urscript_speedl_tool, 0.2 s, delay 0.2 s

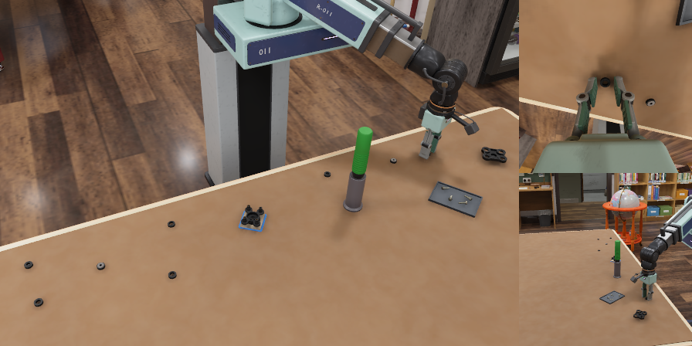R 463 861 1085, -1 100 0, -68 0 -74, 28. Base. Camera 879, 0 66 75, 100 0 0

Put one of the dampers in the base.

speedl(in_tool([0.000, 0.000, 0.000, 0.00, 0.00, 0.00]), a=5)
rq_move(225)
set_base([0.000, 0.000, 0.00])
